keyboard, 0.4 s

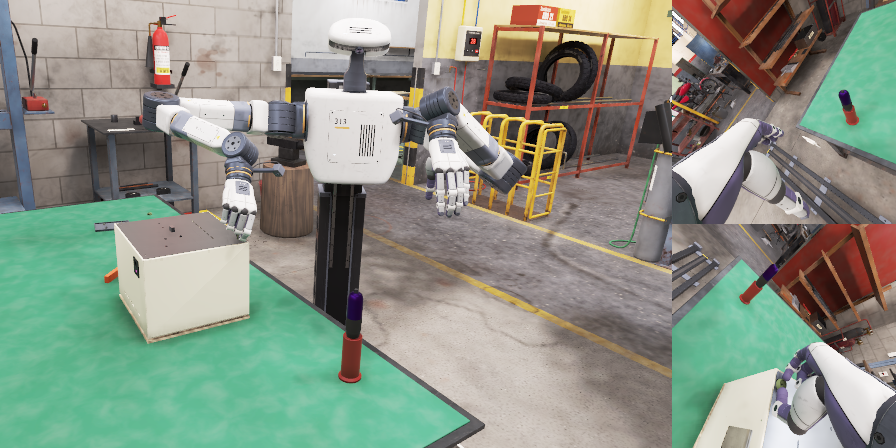R -205 456 1180, -20 97 -12, 38 -3 -93, 4, tips 18 33 106, 19 59 108, 7 45 64, -10 42 57, -21 41 52. L 237 323 1125, 0 100 0, -10 0 99, 96, tips 15 12 123, 21 -106 124, 4 -106 125, -13 -107 122, -28 -104 102. Base. Camera 655, 2 32 95, 100 -5 0

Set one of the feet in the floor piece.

R> f1 x4
